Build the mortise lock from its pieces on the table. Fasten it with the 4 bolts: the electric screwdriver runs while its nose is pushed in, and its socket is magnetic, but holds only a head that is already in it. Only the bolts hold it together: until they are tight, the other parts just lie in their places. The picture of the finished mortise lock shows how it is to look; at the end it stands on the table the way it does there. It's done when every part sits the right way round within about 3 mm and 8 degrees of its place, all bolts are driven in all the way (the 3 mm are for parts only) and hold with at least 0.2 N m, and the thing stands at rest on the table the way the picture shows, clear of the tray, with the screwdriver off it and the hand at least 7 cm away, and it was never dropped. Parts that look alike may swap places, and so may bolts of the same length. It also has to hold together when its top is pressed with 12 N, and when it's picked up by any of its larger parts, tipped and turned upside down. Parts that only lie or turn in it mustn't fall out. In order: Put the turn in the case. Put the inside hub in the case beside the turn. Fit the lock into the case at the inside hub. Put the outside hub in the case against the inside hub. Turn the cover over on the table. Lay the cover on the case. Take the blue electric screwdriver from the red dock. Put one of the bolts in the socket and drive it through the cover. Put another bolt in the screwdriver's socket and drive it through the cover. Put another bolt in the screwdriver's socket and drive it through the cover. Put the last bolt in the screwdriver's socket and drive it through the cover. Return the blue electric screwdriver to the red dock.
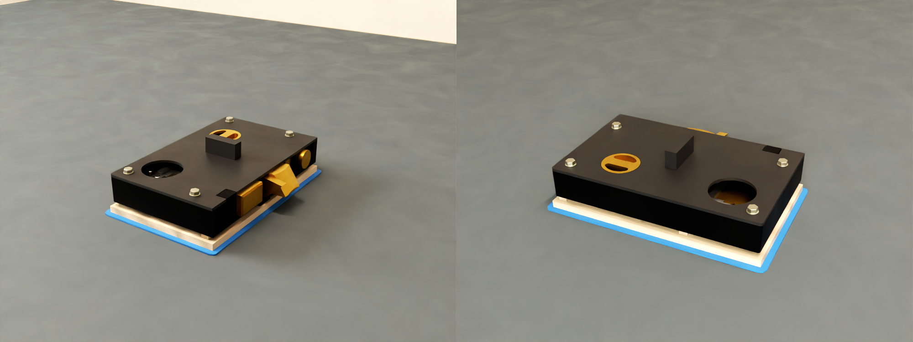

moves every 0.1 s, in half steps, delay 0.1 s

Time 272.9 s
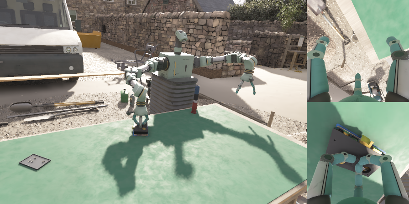C520 R488653548503600503493497600006t500486632i506507630m493507629e463583613 L693610650500600500414500450142t500582647i571459647m429459647e692552721

R500498502t500497501
hold
Rt500494501i505502501m496502501
Rt500490502i508503502m492503502
Rt500490502i508503502m492502502
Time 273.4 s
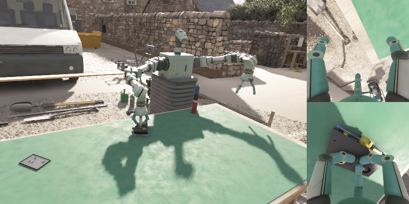C520 R488653548503600503494497600016t500481631i511509631m489509631e463583613 L693610650500600500414500450142t500582647i571459647m429459647e692552721

Rt500492502i506502502m494501502
hold
Ri503500501
hold
Ri503500501
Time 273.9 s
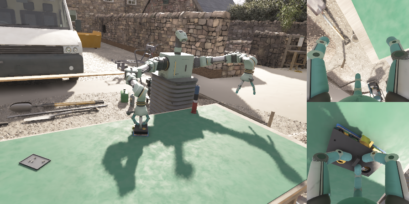C520 R488652548503600503494497600028t500475632i518510632m483510633e463583613 L693610650500600500414500450142t500582647i571459647m429459647e692552721

Rt500499502m499500501
Rt500500502i503500501
R500498502t500501500i500499499m501499499
R501490504t500504499i495498498m504498497
R501480504t500506497i492496495m507496495
R498464502t500502501i501501501m498501501
R500456502t500500501
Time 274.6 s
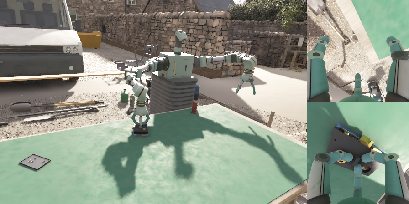C520 R488651548503600503493497600018t500480631i513508630m487508630e463582613 L693610650500600500413500450142t500582647i571459647m429459647e692552721

R500458502
R501466504
hold
hold
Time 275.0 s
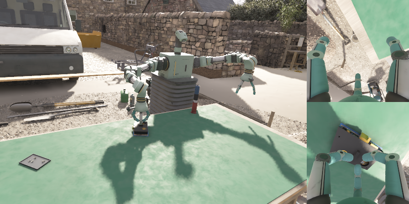C520 R488645548503600503494497600026t500479632i518510633m482510633e462579613 L693610650500600500414500450142t500582647i571459647m429459647e692552721

R500496502
hold
hold
hold
hold
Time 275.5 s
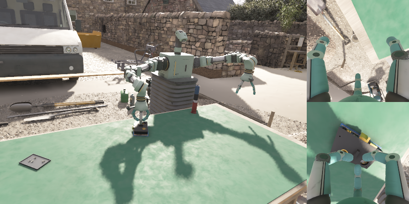C520 R488644548503600503493497600026t500479632i518510633m482510633e462579613 L693610650500600500414500450142t500582647i571459647m429459647e692552721

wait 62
R501490504
R500482502
R500472502
R498468502
R499468504
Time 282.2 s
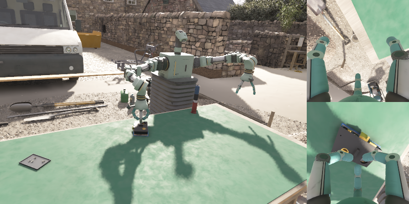C520 R488641548503600503493497600026t500479632i518510633m482510633e462578613 L693610650500600500414500450142t500582647i571459647m429459647e692552721

R499470504
R500480502
hold
hold
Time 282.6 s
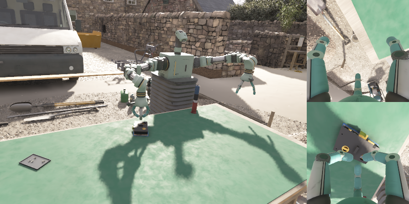C520 R488637548503600503493497600026t500479632i518510633m482510633e462576613 L693610650500600500414500450142t500582647i571459647m429459647e692552721

hold
R501496504
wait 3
B500496500
B500490500
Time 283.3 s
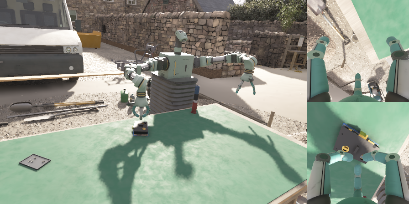C520 R488637548503600503493497600026t500479632i518510633m482510633e461576613 L693610650500600500414500450142t500582647i571459647m429459647e692552721

B500483500
B500477500
B500470500
B500464500
